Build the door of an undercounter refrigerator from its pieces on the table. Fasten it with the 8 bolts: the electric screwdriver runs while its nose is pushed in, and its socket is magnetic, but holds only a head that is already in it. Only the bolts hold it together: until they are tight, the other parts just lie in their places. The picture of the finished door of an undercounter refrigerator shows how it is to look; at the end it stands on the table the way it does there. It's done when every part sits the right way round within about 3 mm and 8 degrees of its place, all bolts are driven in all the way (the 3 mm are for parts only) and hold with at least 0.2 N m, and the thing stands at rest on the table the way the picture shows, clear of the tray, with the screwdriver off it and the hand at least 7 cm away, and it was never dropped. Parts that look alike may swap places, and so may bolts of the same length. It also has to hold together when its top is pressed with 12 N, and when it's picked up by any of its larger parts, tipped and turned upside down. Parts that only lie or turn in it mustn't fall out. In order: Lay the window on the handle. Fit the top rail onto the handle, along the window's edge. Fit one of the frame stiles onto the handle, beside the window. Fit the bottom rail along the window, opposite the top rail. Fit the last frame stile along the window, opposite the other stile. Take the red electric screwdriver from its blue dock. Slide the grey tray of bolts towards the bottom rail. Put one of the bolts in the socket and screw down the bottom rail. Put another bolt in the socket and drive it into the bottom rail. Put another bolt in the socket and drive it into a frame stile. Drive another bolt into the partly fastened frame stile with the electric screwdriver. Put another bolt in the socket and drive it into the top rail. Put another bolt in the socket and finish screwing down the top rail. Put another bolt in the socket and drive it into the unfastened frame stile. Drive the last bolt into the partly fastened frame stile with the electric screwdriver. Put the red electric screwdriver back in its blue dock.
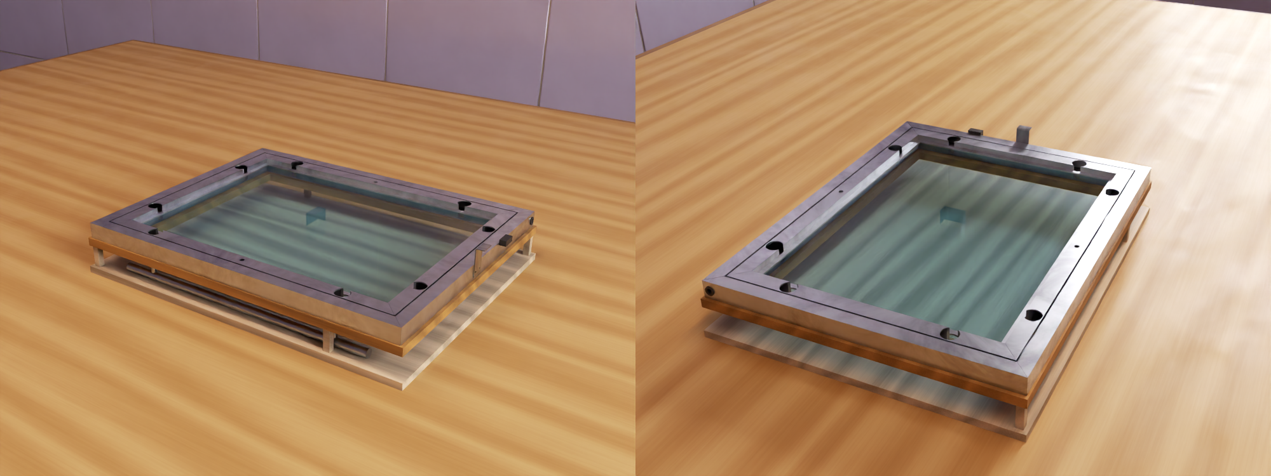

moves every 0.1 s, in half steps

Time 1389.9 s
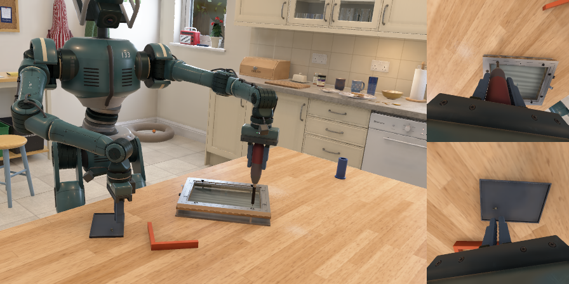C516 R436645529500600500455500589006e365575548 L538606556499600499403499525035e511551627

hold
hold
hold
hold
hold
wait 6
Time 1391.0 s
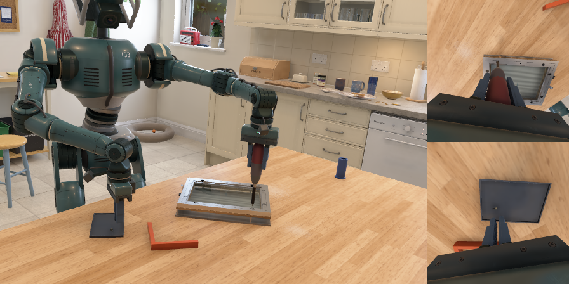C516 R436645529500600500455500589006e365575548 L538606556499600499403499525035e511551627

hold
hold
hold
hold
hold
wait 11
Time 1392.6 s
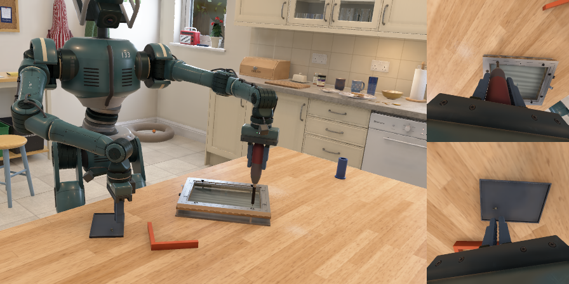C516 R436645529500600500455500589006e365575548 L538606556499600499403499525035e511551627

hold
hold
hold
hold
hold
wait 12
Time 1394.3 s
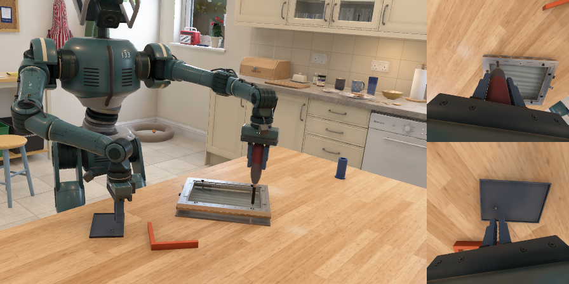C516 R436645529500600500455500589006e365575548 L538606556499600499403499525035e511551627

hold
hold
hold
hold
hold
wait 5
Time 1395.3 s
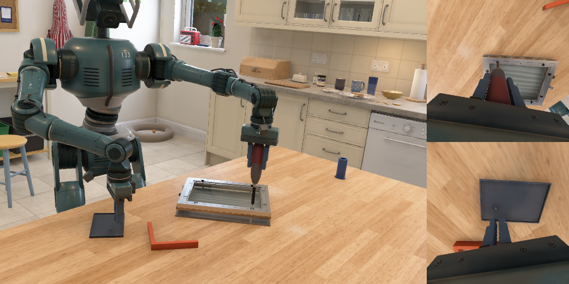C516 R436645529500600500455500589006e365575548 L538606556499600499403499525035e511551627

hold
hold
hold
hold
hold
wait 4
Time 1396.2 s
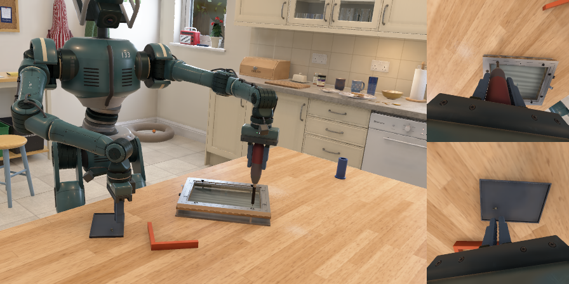C516 R436645529500600500455500589006e365575548 L538606556499600499403499525035e511551627

hold
hold
hold
hold
hold
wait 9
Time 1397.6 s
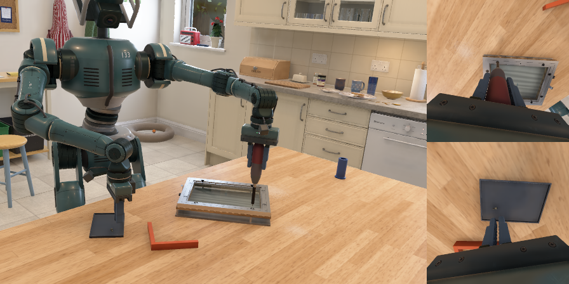C516 R436645529500600500455500589006e365575548 L538606556499600499403499525035e511551627

hold
hold
hold
hold
hold
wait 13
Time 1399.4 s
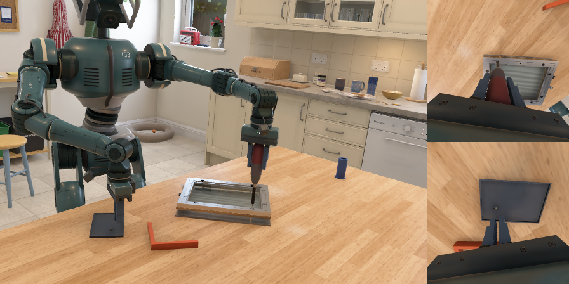C516 R436645529500600500455500589006e365575548 L538606556499600499403499525035e511551627

hold
hold
hold
hold
hold
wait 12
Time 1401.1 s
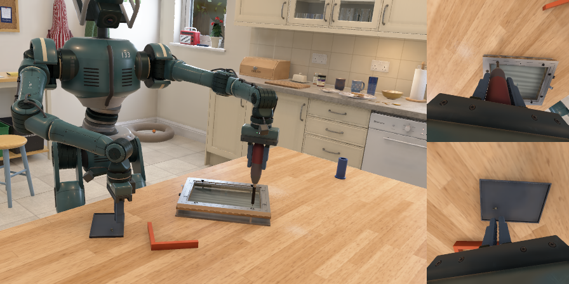C516 R436645529500600500455500589006e365575548 L538606556499600499403499525035e511551627

hold
hold
hold
hold
hold
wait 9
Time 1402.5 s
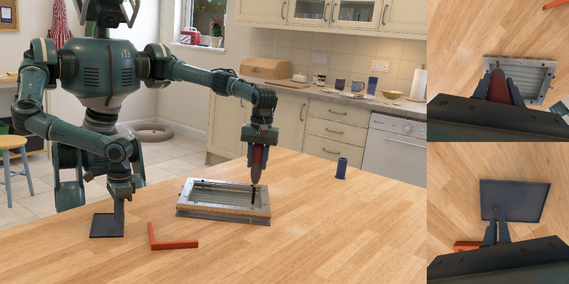C516 R436645529500600500455500589006e365575548 L538606556499600499403499525035e511551627

hold
hold
hold
hold
hold
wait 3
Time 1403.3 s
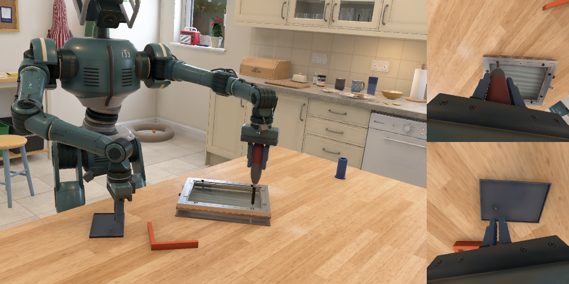C516 R436645529500600500455500589006e365575548 L538606556499600499403499525035e511551627

hold
hold
hold
hold
hold
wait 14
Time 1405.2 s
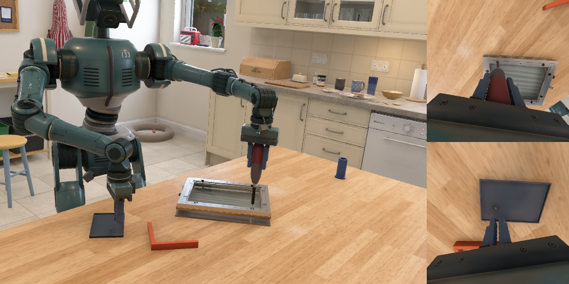C516 R436645529500600500455500589006e365575548 L538606556499600499403499525035e511551627

hold
hold
hold
hold
hold
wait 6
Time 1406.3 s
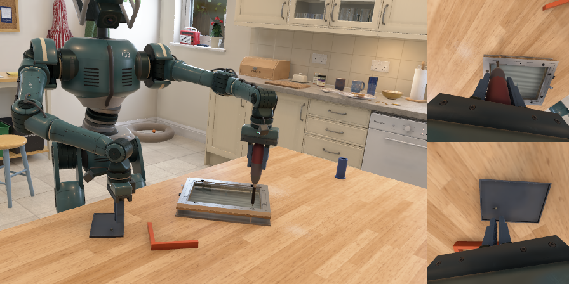C516 R436645529500600500455500589006e365575548 L538606556499600499403499525035e511551627

hold
hold
hold
hold
hold
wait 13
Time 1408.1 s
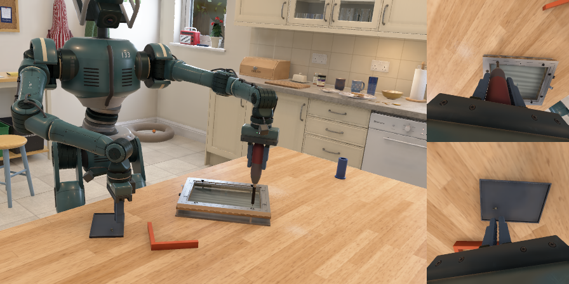C516 R436645529500600500455500589006e365575548 L538606556499600499403499525035e511551627

hold
hold
hold
hold
hold
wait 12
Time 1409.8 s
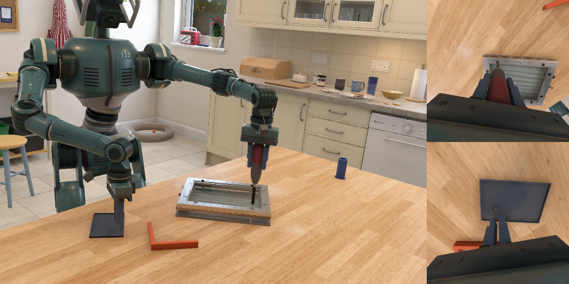C516 R436645529500600500455500589006e365575548 L538606556499600499403499525035e511551627

hold
hold
hold
hold
hold
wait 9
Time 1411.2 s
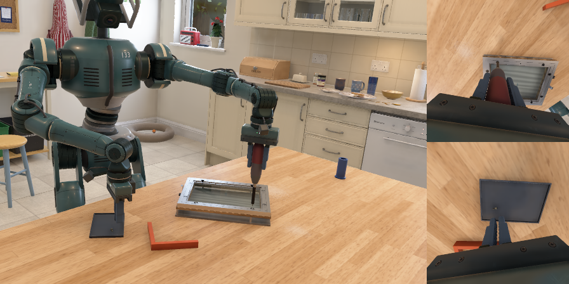C516 R436645529500600500455500589006e365575548 L538606556499600499403499525035e511551627

hold
hold
hold
hold
hold
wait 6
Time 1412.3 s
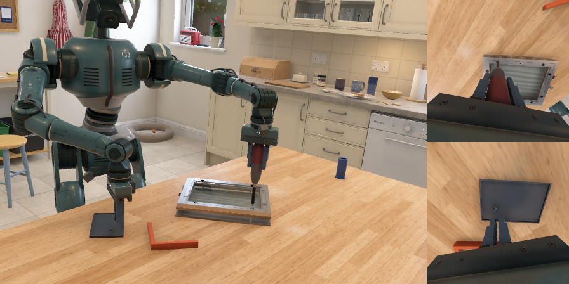C516 R436645529500600500455500589006e365575548 L538606556499600499403499525035e511551627

hold
hold
hold
hold
hold
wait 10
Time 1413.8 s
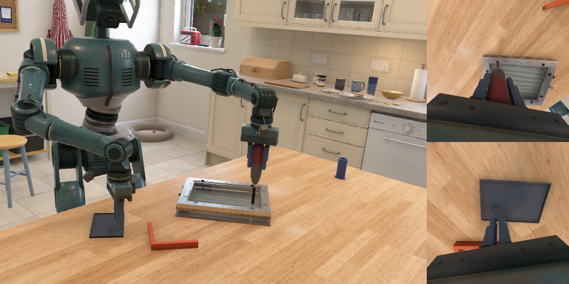C516 R436645529500600500455500589006e365575548 L538606556499600499403499525035e511551627

hold
hold
hold
hold
hold
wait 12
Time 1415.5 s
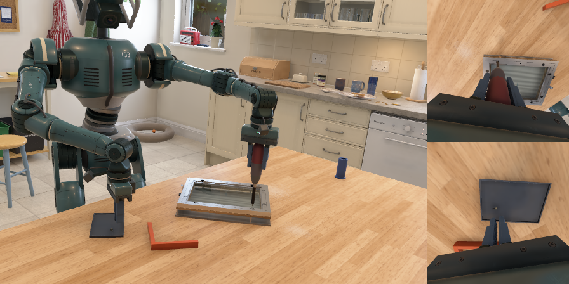C516 R436645529500600500455500589006e365575548 L538606556499600499403499525035e511551627

hold
hold
hold
hold
hold
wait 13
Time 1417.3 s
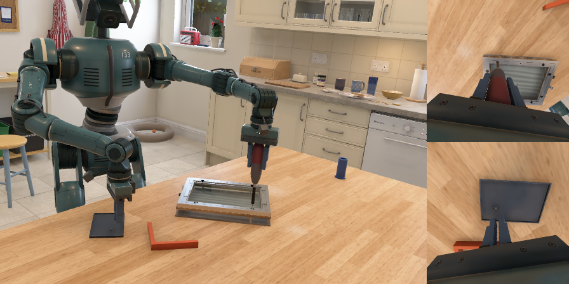C516 R436645529500600500455500589006e365575548 L538606556499600499403499525035e511551627

hold
hold
hold
hold
hold
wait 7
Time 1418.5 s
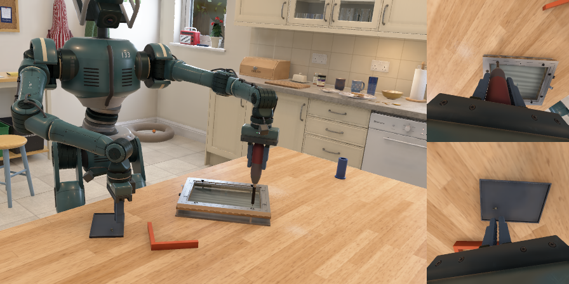C516 R436645529500600500455500589006e365575548 L538606556499600499403499525035e511551627

hold
hold
hold
hold
hold
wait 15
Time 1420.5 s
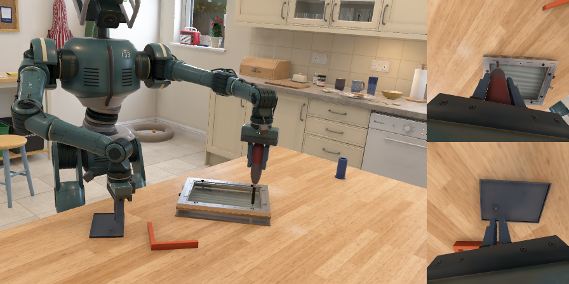C516 R436645529500600500455500589006e365575548 L538606556499600499403499525035e511551627

hold
hold
hold
hold
hold
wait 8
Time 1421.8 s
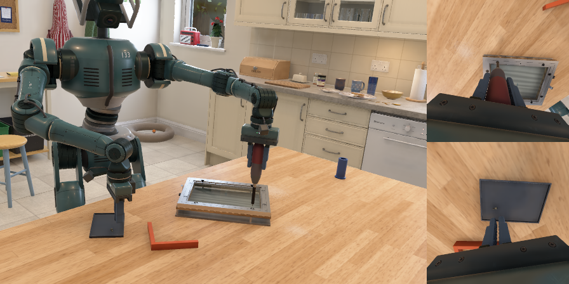C516 R436645529500600500455500589006e365575548 L538606556499600499403499525035e511551627

hold
hold
hold
hold
hold
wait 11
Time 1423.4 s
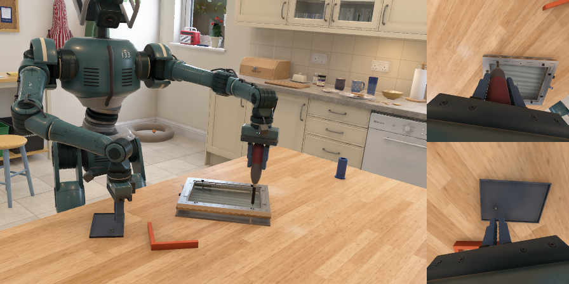C516 R436645529500600500455500589006e365575548 L538606556499600499403499525035e511551627

hold
hold
hold
hold
hold
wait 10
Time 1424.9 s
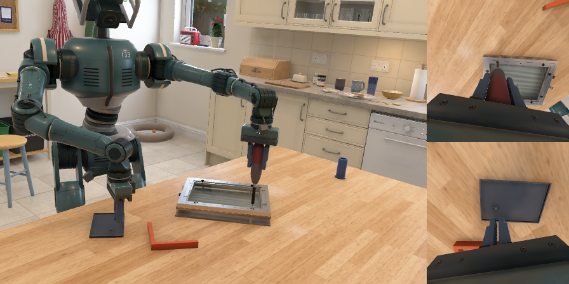C516 R436645529500600500455500589006e365575548 L538606556499600499403499525035e511551627

R500496500500498500500
R500492500500494500500
R499492499500484500500
R499496499500476500500
R499498499500470500500
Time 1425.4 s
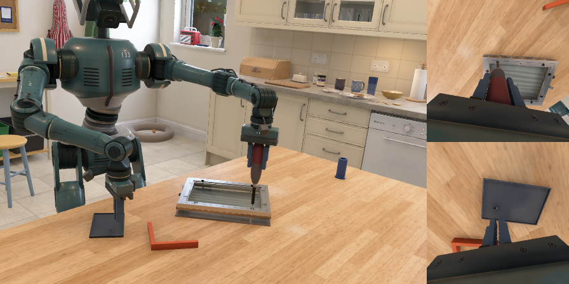C516 R436644528500600500446500584006e365574548 L538606556499600499403499525035e511551627

R500498500500464500500
R499496499500462500500
R499498499500462500500
R499498499500464500500
R500498500500464500500
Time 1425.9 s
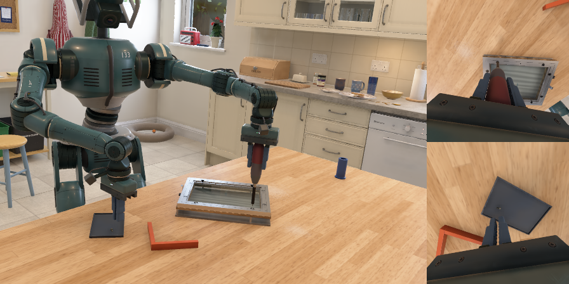C516 R436643528500600500421500562006e365573547 L538606556499600499403499525035e511551627

R500498500500462500500
R499500499500462500500
R499500499500464500500
R499498499500464500500
R499498499500462500500
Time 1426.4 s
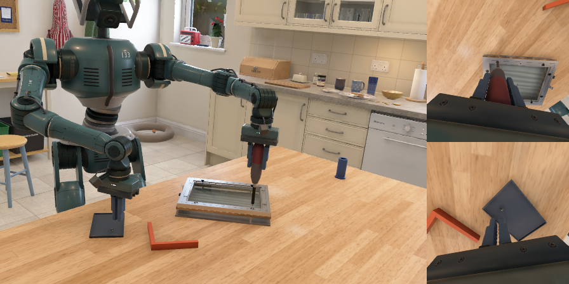C516 R436643528500600500405500532006e365572547 L538606556499600499403499525035e511551627

R499498499500462500500
R499498499500464500500
R499498499500464500500
R499498499500464500500
R499498499501462499500
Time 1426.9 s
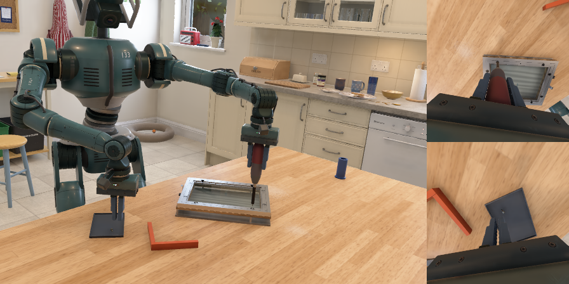C516 R436643527500600500400500498006e365571547 L538606556499600499403499525035e511551627

R500498500501462499500
R499500499500464500500
R500498500499464499500
R500498500499462499500
R499498499500462500500
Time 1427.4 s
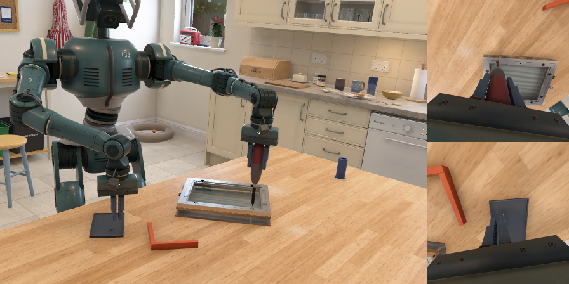C516 R436642527501600500407500464006e365570546 L538606556499600499403499525035e511551627

R497498497501464501500
R499498499500464500500
R499498499500462500500
R497498500500462500500
R497498500500464500500
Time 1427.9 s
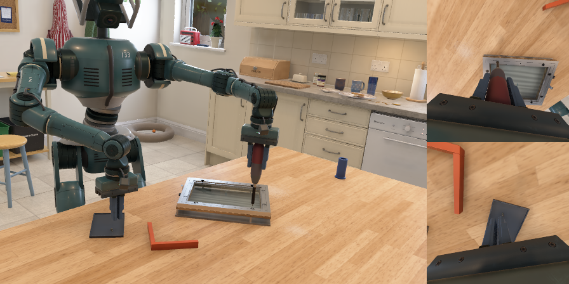C516 R435642527500600500424500435006e365569546 L538606556499600499403499525035e511551627

R497498500500464500500
R499498499500464500500
R499498499500462500500
R499498499500462500500
R499498499500464500500
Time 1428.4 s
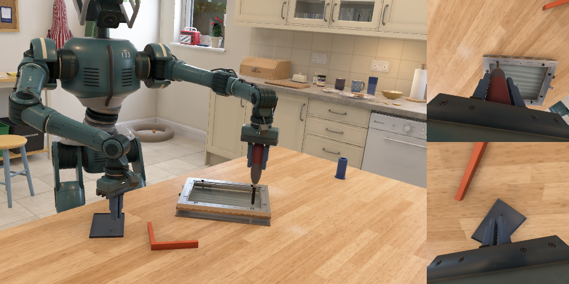C516 R435641526500600500451500413006e365568545 L538606556499600499403499525035e511551627

R499498499500464500500
R499498499500464500500
R499498499500462500500
R499500499500462500500
R499500499500464500500
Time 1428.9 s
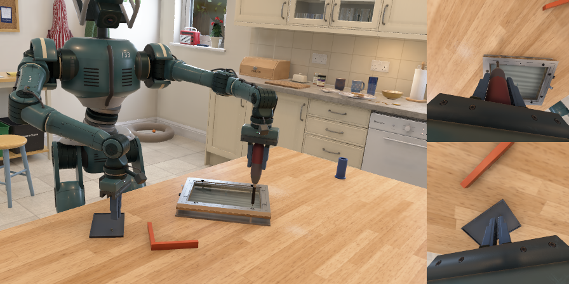C516 R435641526500600500483500401006e365567545 L538606556499600499403499525035e511551627

R499498499500464500500
R500498500500462500500
R500498500501462499500
R500498500501462499500
R499498499500464500500
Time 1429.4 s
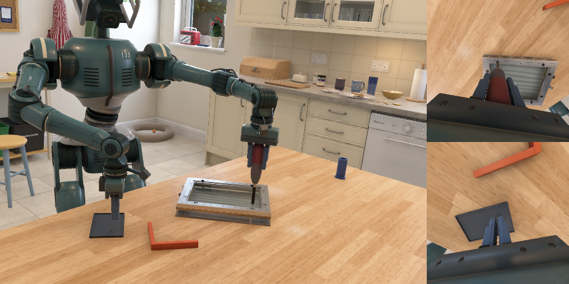C516 R435641526500600501517501402006e364567545 L538606556499600499403499525035e511551627

R499498499500464500500
R499500499500464500500
R499500499500462500500
R499498499500462500500
R500498497500464500500
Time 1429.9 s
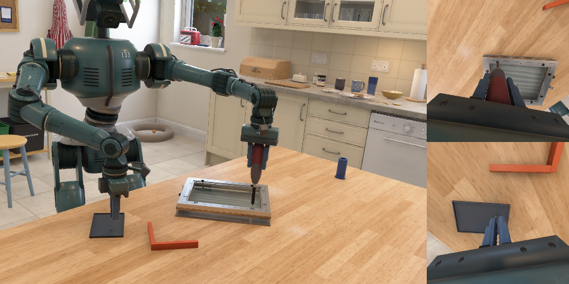C516 R434641525500600500549500413006e365566545 L538606556499600499403499525035e511551627

R499498499500464500500
R499498499500462500500
R499498499500462500500
R499498499500464500500
R500498500500464500500
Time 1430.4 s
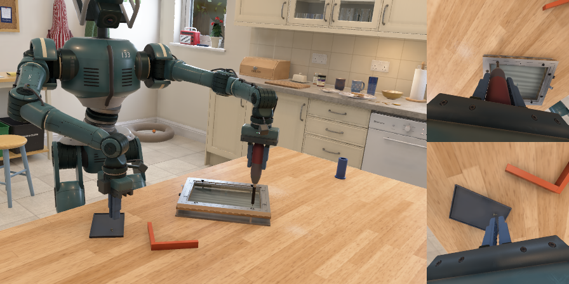C516 R434640525500600500576500435006e365565545 L538606556499600499403499525035e511551627

R499498499500464500500
R499498499500462500500
R499498499500462500500
R497498500500462500500
R497498500500464500500
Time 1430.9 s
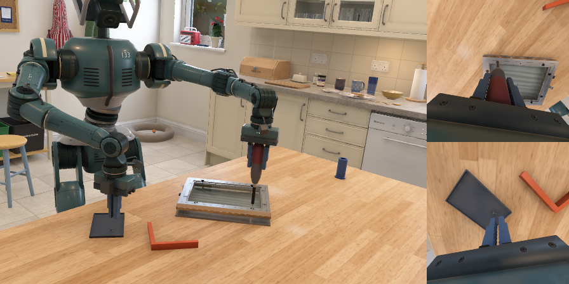C516 R434640524500600500593500464006e364564544 L538606556499600499403499525035e511551627

R499498499500464500500
R499498499500464500500
R500500500500464500500
R500500500500462500500
R500500500500462500500
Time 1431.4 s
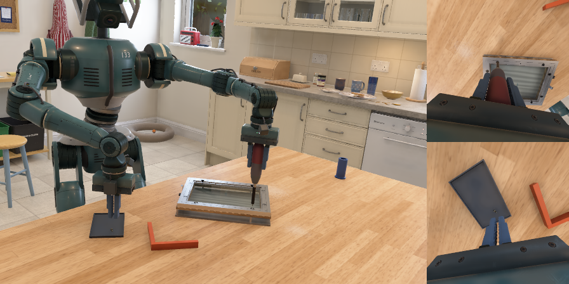C516 R434640524500600500600500497006e364564544 L538606556499600499403499525035e511551627

R499498499500464500500
R499498499501464499500
R497498497501462499500
R497500497500462500500
R499502499500466500500
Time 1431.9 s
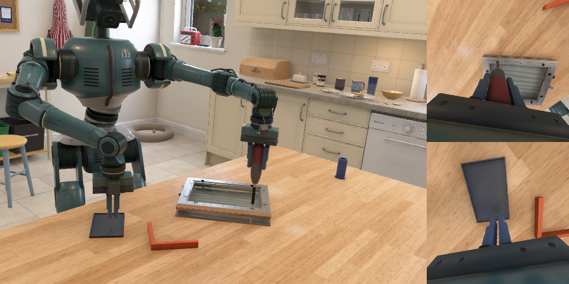C516 R433639524500600500595500531006e364563544 L538606556499600499403499525035e511551627

R500516500500472500500
R500530500500480500500
R500534500500490500500
R500528500
R500518500
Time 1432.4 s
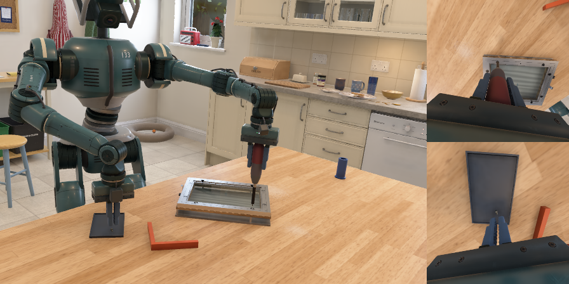C516 R433646523500600500589500546006e365567545 L538606556499600499403499525035e511551627

hold
hold
hold
hold
hold
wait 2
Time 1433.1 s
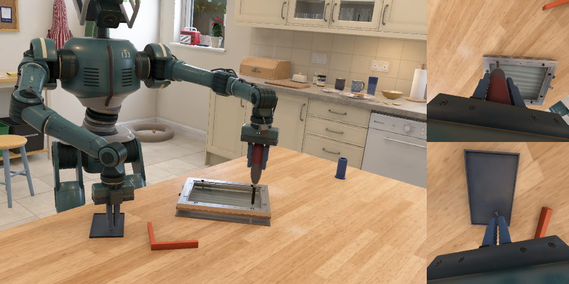C516 R433647523500600500589500545006e366567545 L538606556499600499403499525035e511551627

hold
hold
hold
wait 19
R500502500
R500504500
